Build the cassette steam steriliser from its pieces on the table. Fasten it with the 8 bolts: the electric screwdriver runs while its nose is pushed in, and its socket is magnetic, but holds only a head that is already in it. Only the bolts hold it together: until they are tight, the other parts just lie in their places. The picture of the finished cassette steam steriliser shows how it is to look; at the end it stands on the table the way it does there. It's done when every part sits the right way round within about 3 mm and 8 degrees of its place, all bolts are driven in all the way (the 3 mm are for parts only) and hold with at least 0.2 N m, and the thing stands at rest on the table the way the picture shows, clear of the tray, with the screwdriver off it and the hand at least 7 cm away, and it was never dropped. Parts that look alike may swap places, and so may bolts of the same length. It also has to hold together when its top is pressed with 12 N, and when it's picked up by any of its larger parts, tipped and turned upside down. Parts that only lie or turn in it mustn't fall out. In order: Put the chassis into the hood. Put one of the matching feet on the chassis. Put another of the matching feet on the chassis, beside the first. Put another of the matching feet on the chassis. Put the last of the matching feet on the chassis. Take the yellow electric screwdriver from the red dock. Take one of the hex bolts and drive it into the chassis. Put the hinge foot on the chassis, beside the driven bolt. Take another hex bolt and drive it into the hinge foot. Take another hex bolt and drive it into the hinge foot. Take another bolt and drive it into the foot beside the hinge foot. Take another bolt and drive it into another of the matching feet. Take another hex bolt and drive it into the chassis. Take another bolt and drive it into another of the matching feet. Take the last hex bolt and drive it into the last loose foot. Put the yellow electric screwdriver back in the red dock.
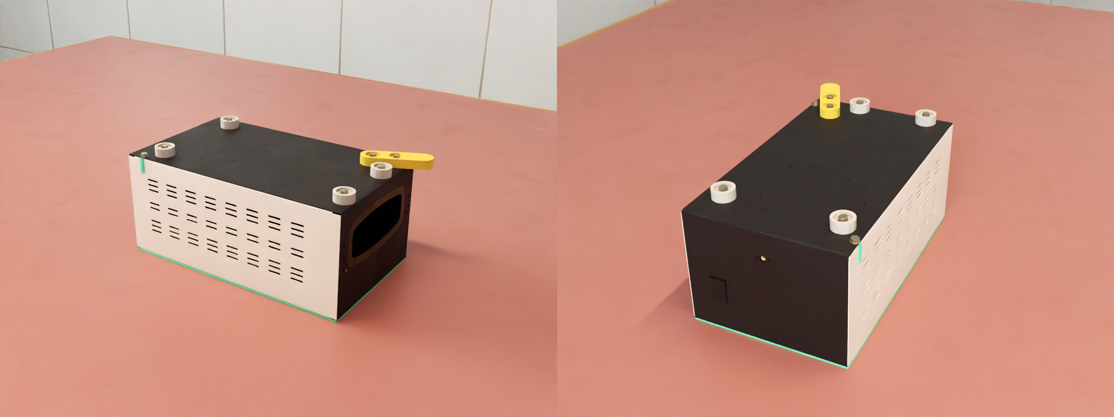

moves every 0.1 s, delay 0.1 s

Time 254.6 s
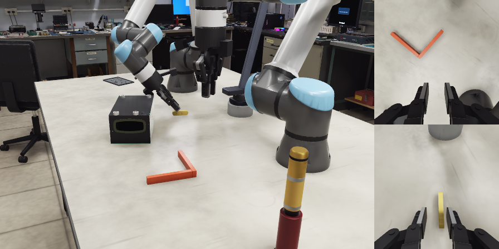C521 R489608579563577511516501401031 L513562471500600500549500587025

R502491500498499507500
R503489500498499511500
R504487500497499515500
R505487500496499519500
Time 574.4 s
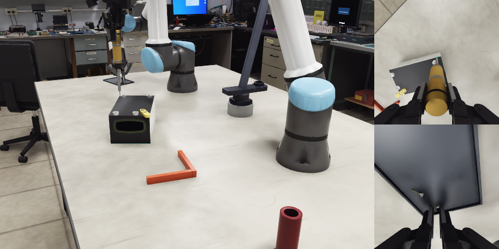C521 R417612691516591462593499537008 L439540559500600500525500597030

hold
hold
hold
R500501500
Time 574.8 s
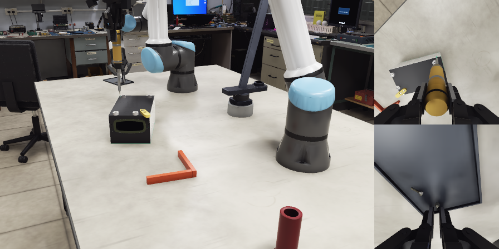C521 R417612691516591462593499537008 L439540559500600500525500597030

R501502500
R501503499
R500500500
hold
hold
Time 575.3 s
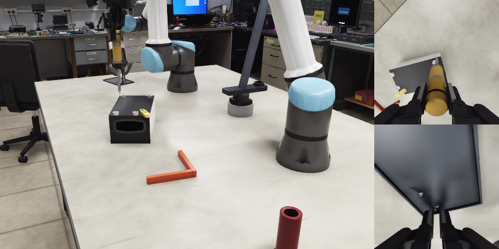C521 R417612691516591462593499537008 L439540559500600500525500597030

hold
hold
hold
hold
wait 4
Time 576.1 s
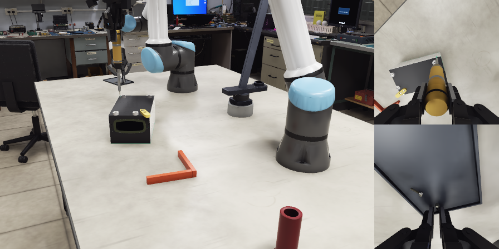C521 R417612691516591462593499537008 L439540559500600500525500597030

hold
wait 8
R500500499500500500492
L500500500
L500501500
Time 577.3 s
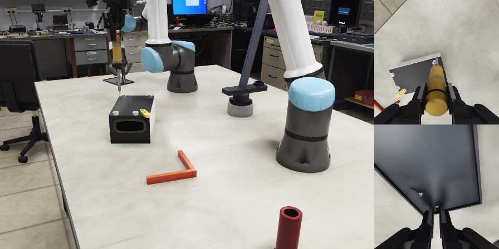C521 R417612691516591462593499537007 L439540559500600500525500597030

L500503500
L500503500
L500503500
L500503500
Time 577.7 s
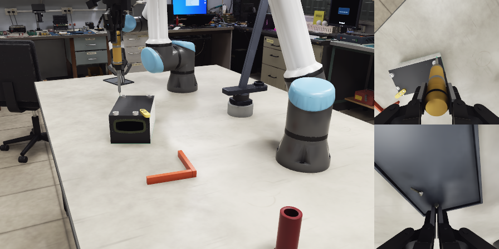C521 R417612691516591462593499537002 L439542559500600500525500597030

L500502500
L500501500
hold
L500499500
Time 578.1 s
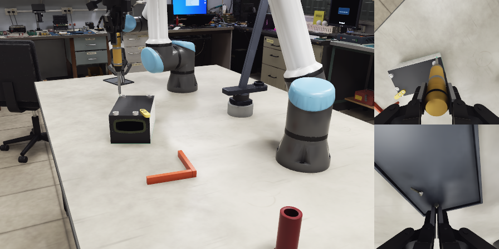C521 R417612691516591462593499537002 L439543559500600500525500597030

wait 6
L500500500
hold
L500501500
L500502500
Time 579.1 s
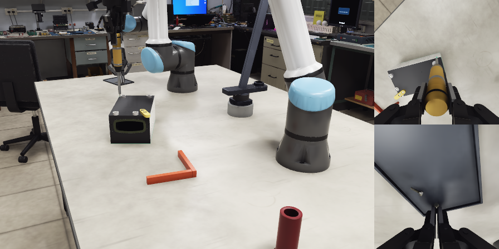C521 R417612691516591462593499537002 L439543559500600500525500597030

L500502500
L500501500
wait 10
L501500501
hold
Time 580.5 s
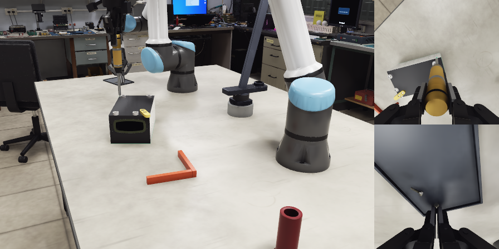C521 R417612691516591462593499537002 L439544559499600500525500597030

L501500501
L501500501
hold
L501500500
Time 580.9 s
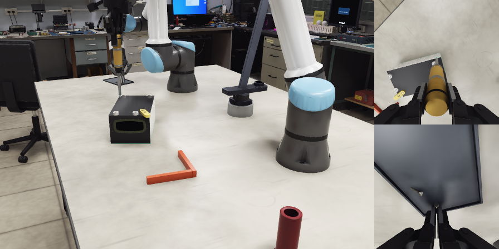C521 R417612691516591462593499537002 L439544560499600499525501597030

hold
hold
hold
hold
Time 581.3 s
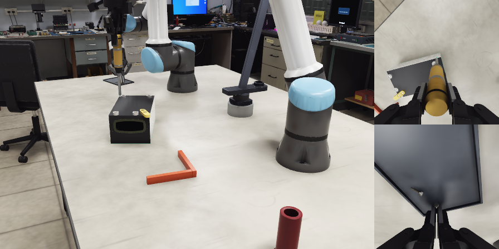C521 R417612691516591462593499537002 L439544560499600500525501597030

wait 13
L500501500
L499503500
L499504500
L499505499
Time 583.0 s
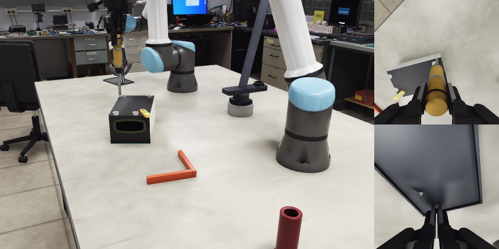C521 R417612691516591462593499537002 L439544560499600500525501597030

hold
L499504500
hold
L500504500
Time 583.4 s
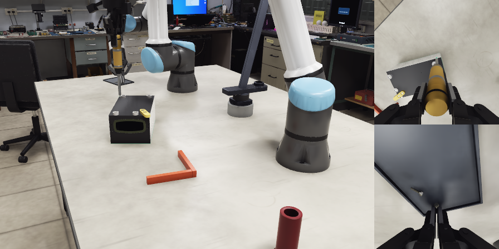C521 R417612691516591462593499537002 L439545560499600500525500597030

hold
hold
hold
hold
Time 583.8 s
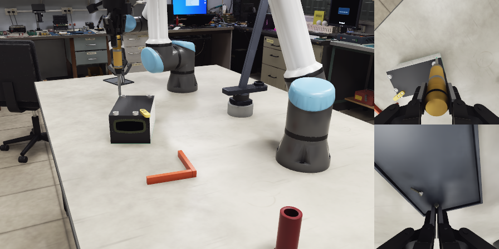C521 R417612691516591462593499537002 L439545560499600500525500597030

hold
hold
hold
hold
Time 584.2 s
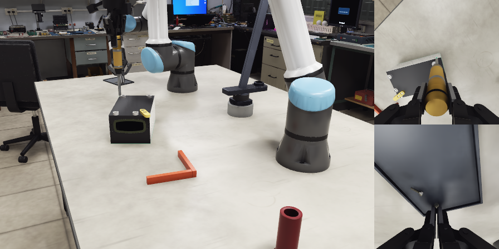C521 R417612691516591462593499537002 L439545560499600500525500597030

hold
hold
hold
hold
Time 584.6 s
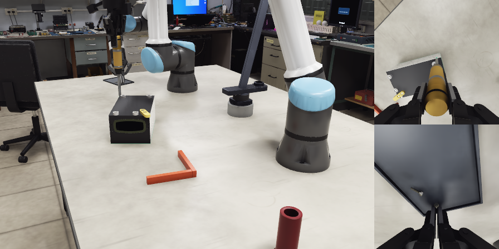C521 R417612691516591462593499537002 L439545560499600500525500597030

hold
hold
hold
hold
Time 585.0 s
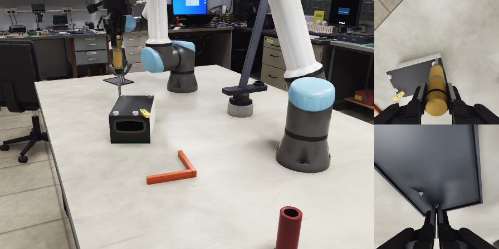C521 R417612691516591462593499537002 L439545560499600500525500597030

hold
L500503500
L500504500
hold
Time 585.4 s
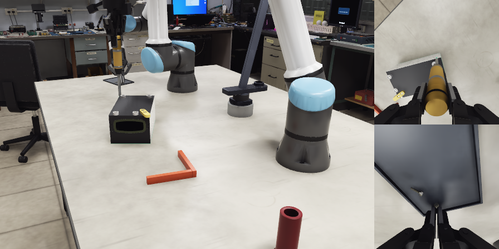C521 R417612691516591462593499537002 L439545560499600500525500597030

hold
hold
L499504500
hold
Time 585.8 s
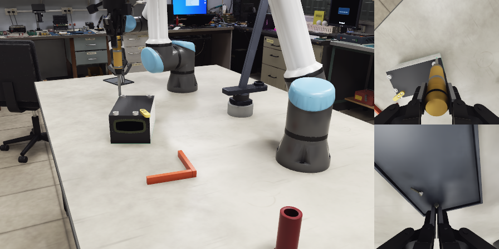C521 R417612691516591462593499537002 L439545560499600500525500597030

hold
hold
hold
hold
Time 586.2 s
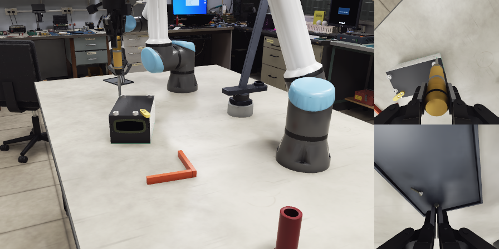C521 R417612691516591462593499537002 L439546560500600500525500597030

L500504499
hold
hold
hold
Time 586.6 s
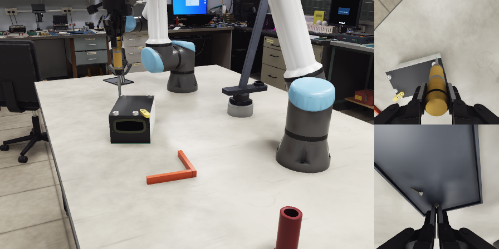C521 R417612691516591462593499537002 L439546560499600500525500597030

L500504500
hold
hold
hold
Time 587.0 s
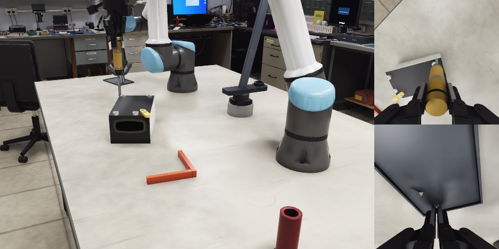C521 R417612691516591462593499537002 L439546560499600500525500597030

hold
hold
hold
hold
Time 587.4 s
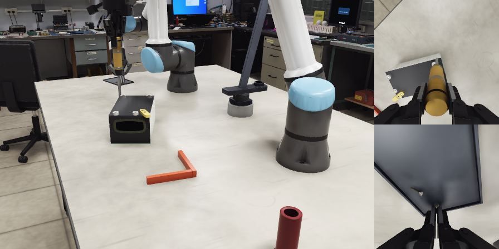C521 R417612691516591462593499537002 L439546560499600500525500597030

hold
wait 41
R500497500
R501493499501499500500
R502489494502497500500
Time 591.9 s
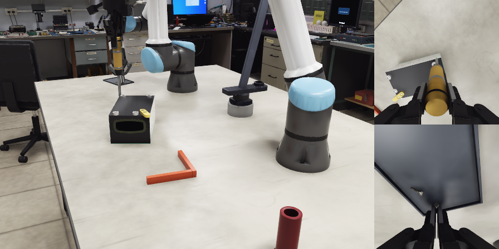C521 R417612691516591462593499537002 L439546560499600500525500597030

R504487487504494500500
R507486478506490501500
R511486470509487502500
R514487462511483503500
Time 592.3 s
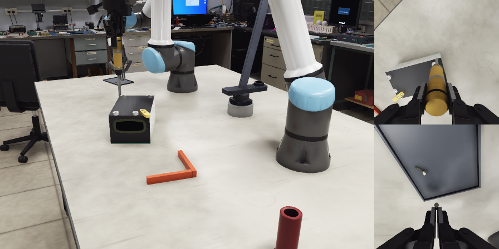C521 R419607687518593467590498543002 L439546560499600500525500597030

R515489456513480503500
R516491453513479504500
R517491452513479506500
R517490451512480508500
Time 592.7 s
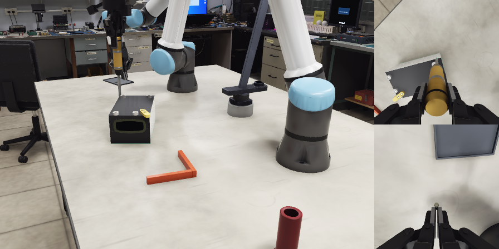C521 R426601667519598493573491568002 L439546560499600500525500597030

R517490450511481509500
R516490450510481509500
R515490450509481510500
R515490450507481512500
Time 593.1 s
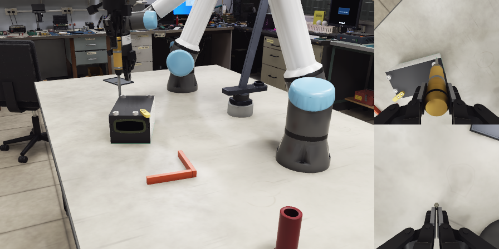C521 R432598649506599513554485583002 L439546560499600500525500597030

R515490451506482512500
R516490450506482513500
R515491450505482513500
R515490449503482514500
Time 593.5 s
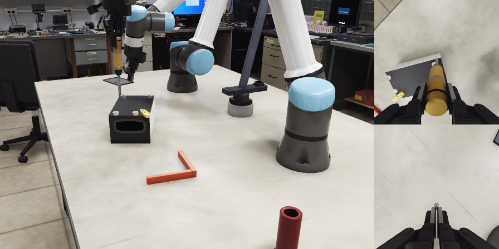C521 R439592625480595525530482594002 L439546560499600500525500597030

R514491449501483514500
R513491448500483514500
R514491448499483514500
R514490448497484514500
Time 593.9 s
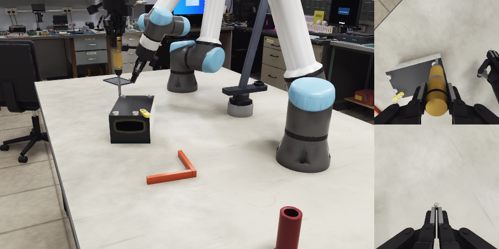C521 R446588602454587520508482598002 L439546560499600500525500597030

R515490447495484514500
R515490447494484514500
R515490448493484513500
R514490448492484512500
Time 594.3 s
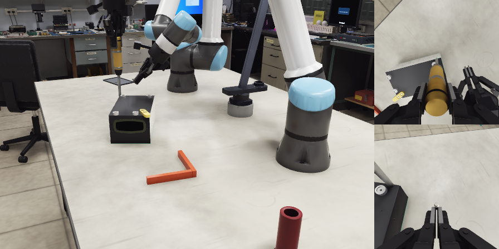C521 R453583580434575502488487598002 L439546560499600500525500597030

R513491448491484512500
R511494451490486511500
R508498457491487509500
R502503465493490507500
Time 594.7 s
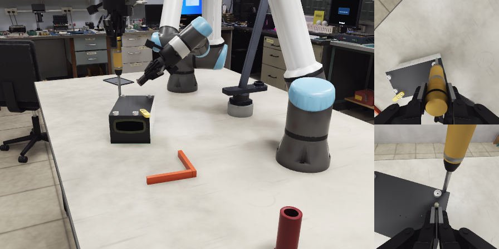C521 R459579558425562478468495595002 L439546560499600500525500597030

R497509472494493505500
R491515482496496503500
R487517489
R487516493
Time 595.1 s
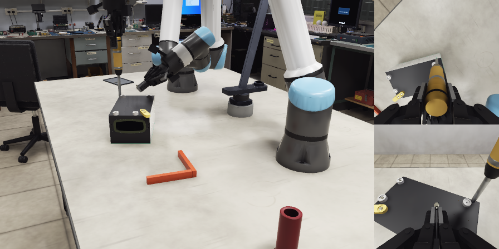C521 R460581546424554465458500591002 L439546560499600500525500597030

R490513496
R494509498
R497505499
hold
